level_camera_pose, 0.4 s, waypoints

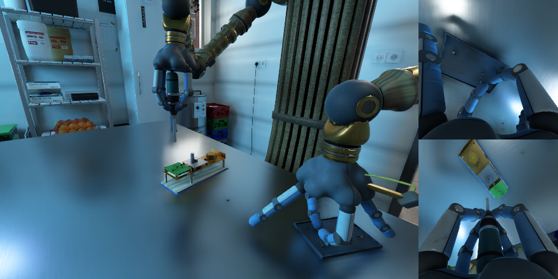R -113 95 617, -7 100 -5, -63 -9 -77, 21, tips 0 -20 174, 21 0 174, 0 20 175, -20 -1 174. L 250 326 341, 0 100 0, -7 0 -100, 8, tips 0 14 163, 140 0 163, 0 -14 163, -146 0 158. Base. Camera 345, 0 32 95, 100 -1 0
R472524404493600495437491423021t500500500i500500500m500500500r500500500 L562582335500600500493500400008t500500500i500500500m500500500r500500500 B500500500

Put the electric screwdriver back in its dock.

R464520443494600496437493423006t501521486i472500481m501469478r529501480 Li506500494m500500501
